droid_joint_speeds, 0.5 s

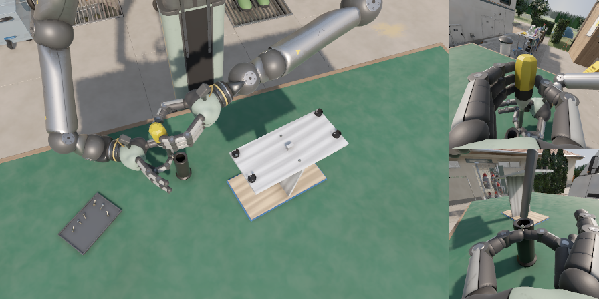R joints -3 33 -8 63 -68 46 75, 434 -218 852, 46 89 2, 89 -46 0, 0, tips 0 -9 128, 23 86 141, 0 5 130, -23 86 141. L joints 45 22 -88 100 5 -6 145, 461 -229 1026, 29 -95 -14, -94 -31 15, 27, tips 0 24 144, 23 -20 146, 0 -20 146, -23 -20 147. Torso joints 840. Base. Camera 863 -233 1634, -46 18 -87, 33 94 2

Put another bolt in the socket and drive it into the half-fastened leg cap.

[0.00, 0.00, 0.00, 0.00, 0.00, 0.00, 0.00, 1.00, 0.000, 0.000, 0.000, 0.000, 0.003, -0.001, 0.000, 0.000, 0.000, 0.000, 0.003, 0.000, -0.02, 0.00, -0.01, -0.03, 0.01, 0.04, -0.02, 0.90, 0.000, 0.000, 0.000, 0.000, 0.000, 0.000, 0.000, 0.000, 0.000, 0.000, 0.000, 0.000, 0.000, 0.000, 0.000, 0.000]
